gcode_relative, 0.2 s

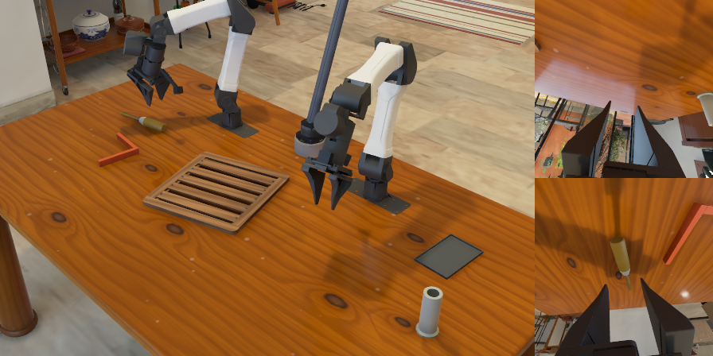R 256 -443 113, 7 -38 -92, 98 18 0, 52. L 347 366 148, 56 14 -81, -24 97 0, 40. Camera 1321 1198 1026, -58 -61 -54, -72 69 -2

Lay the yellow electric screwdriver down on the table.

T1 G91 G1 X-0.6 Y0.3 Z9.4 A0.0 B0.0 C0.0 S51.8
